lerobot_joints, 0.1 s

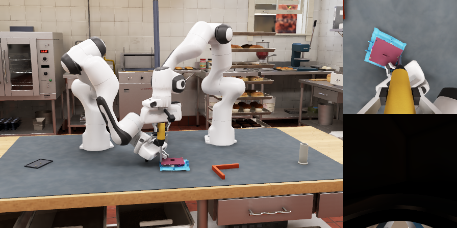R joints -20 44 48 146 157 46 -31, 387 -17 41, 45 78 -43, -86 50 0, 0. L joints 38 11 9 127 -3 40 70, 436 -43 190, 2 -1 -100, 35 -94 2, 37. Camera 2123 -259 612, -97 15 -20, 15 99 0
{"right_j1.pos": -20.1, "right_j2.pos": 43.7, "right_j3.pos": 48.3, "right_j4.pos": 145.8, "right_j5.pos": 156.7, "right_j6.pos": 46.1, "right_j7.pos": -30.9, "right_grip.pos": 0, "left_j1.pos": 38.4, "left_j2.pos": 11.4, "left_j3.pos": 8.7, "left_j4.pos": 127.2, "left_j5.pos": -3.2, "left_j6.pos": 40.3, "left_j7.pos": 69.8, "left_grip.pos": 46}

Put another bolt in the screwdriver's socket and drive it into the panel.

{"right_j1.pos": -20.0, "right_j2.pos": 43.7, "right_j3.pos": 48.3, "right_j4.pos": 145.7, "right_j5.pos": 156.7, "right_j6.pos": 46.1, "right_j7.pos": -30.9, "right_grip.pos": 0, "left_j1.pos": 38.3, "left_j2.pos": 12.1, "left_j3.pos": 8.7, "left_j4.pos": 127.4, "left_j5.pos": -3.3, "left_j6.pos": 40.4, "left_j7.pos": 69.8, "left_grip.pos": 33}
